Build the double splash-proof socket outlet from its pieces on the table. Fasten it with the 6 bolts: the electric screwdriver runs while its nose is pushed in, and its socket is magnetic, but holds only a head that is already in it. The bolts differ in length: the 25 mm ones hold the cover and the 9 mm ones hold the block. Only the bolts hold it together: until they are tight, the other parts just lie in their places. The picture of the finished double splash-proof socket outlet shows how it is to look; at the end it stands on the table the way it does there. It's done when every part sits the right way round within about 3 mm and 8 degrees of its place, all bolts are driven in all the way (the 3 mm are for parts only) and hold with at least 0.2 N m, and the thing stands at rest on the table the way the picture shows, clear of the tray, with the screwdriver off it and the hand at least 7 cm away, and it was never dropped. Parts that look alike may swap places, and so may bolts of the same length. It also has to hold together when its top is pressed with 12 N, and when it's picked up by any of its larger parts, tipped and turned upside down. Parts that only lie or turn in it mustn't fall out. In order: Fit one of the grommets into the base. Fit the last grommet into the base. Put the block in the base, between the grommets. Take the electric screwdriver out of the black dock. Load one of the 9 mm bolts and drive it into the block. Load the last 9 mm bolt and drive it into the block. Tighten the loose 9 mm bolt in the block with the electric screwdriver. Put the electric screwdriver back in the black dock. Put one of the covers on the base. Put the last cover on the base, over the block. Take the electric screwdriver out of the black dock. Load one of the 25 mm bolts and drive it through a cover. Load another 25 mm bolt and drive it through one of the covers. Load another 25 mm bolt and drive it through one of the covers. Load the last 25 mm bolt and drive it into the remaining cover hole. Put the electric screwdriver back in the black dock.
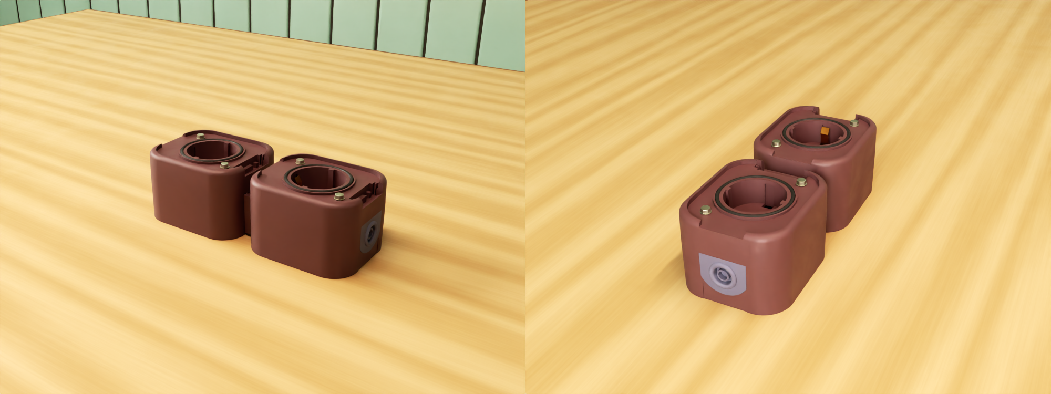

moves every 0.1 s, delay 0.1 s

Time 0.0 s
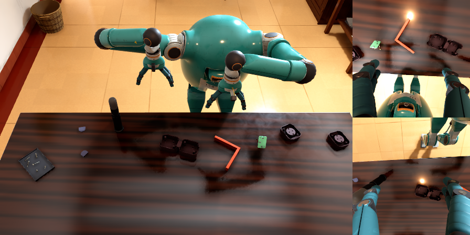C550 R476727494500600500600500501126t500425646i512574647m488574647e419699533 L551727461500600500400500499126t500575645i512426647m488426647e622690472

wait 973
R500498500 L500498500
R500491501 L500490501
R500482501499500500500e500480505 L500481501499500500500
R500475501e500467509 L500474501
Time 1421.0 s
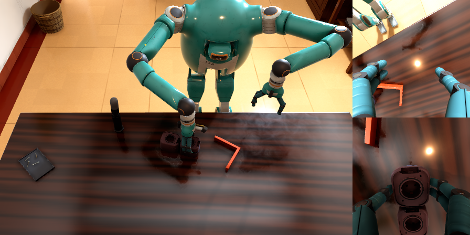C550 R515777448511599496473499404069t500456646i512543646m488543647e457707503 L604754483500600500587500451101t500560646i512441647m488441647e669683517

R501501500
R501502500
R500502500501500501500
R500502500501500502500
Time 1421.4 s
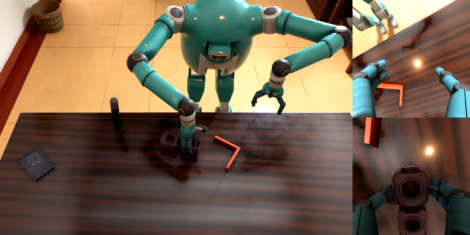C550 R516778448510599496473499404069t500456646i512543646m488543647e458707503 L604754482500600500587500451101t500560646i512441647m488441647e669683517

R500501500501500503500
R500501500501500504500
R499501500501500503500
R499501500501500503500
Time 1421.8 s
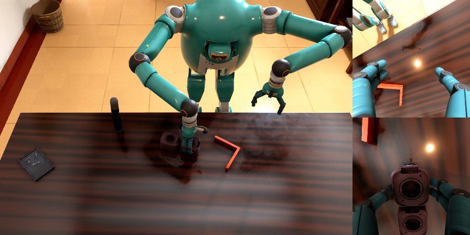C550 R516778448506600498474499404069t500456646i512543646m488543647e460707502 L604754483500600500587500451101t500560646i512441647m488441647e669683517

R500501500501500504500
R500502500500500504500
R500502499500500503500
hold
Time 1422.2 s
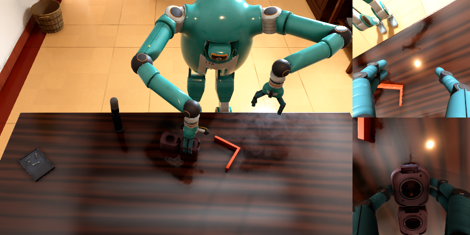C550 R515779448501600499474499404069t500456646i512543646m488543647e462707501 L604754482500600500587500451101t500560646i512441647m488441647e669683517

R499501498501500501500
Ri500495500
R500501500
R501500502
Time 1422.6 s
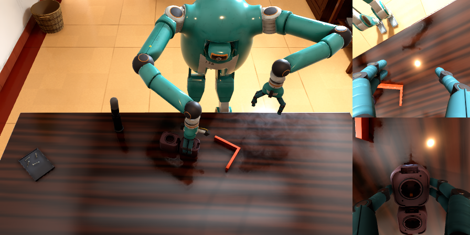C550 R515779448499600500473500404069t500456646i512542647m488542647e464707500 L604754483500600500587500451101t500560646i512441647m488441647e669683517

R501499503
R500499503
R500500502
hold
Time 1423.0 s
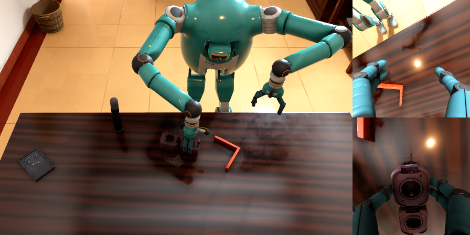C550 R515779449499600499473499404069t500456646i512543647m488543647e463707500 L604754482500600500587500451101t500560646i512441647m488441647e669683517

R500501501
hold
R500501500
R500502499i500494500
hold
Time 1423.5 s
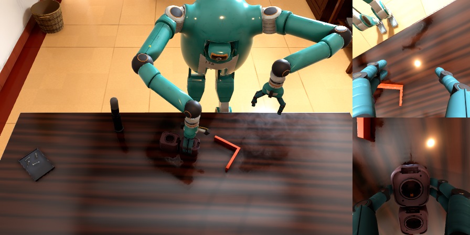C550 R515779449500600500474499404068t500457646i512542647m488542647e463707500 L604754483500600500587500451101t500560646i512441647m488441647e669683517

Rt500508499i500494499m500494499
hold
Ri500494500
hold
Rt500507500
hold
hold
hold
Rt500508499
hold
hold
hold
hold
hold
Rt500507500
hold
hold
hold
Rt500508499
hold
hold
hold
hold
hold
Rt500507500
Rm500495500
hold
Rt500508499
Rm500494500
hold
hold
hold
hold
Rt500507500
hold
hold
Rt500508500
hold
Rt500508499
hold
hold
hold
hold
hold
hold
hold
hold
Rt500507500m500495500
hold
hold
Rt500508499
hold
hold
Rm500494500
hold
hold
hold
hold
Rt500507500
hold
hold
Rt500508499i500494499
hold
hold
hold
hold
Rt500507500i500495500
Rm500495500
hold
Rt500508500
Ri500494500
hold
Rt500508499m500494499
hold
hold
Rm500494500
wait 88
Ri500494499
hold
hold
Rt500507500
hold
hold
hold
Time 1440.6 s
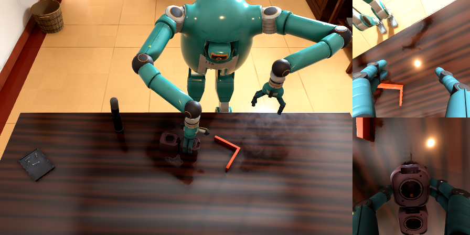C550 R515779449499600500474499404067t500458645i512541646m488541647e463707500 L604754483500600500587500451101t500560646i512441647m488441647e669683517

Rt500508499
hold
hold
hold
hold
hold
Rm500495500
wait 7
Rt500505500i500496500m500496500
Rt500502500i500499500m500499500
Rt500499500i500501500m500501500
Rt500498500i500502500m500502500
Rt500497500i500503500m500503500
Rt500496500i500505500m500505500
Rt500495500i500505500m500505500
hold
Rt500498500
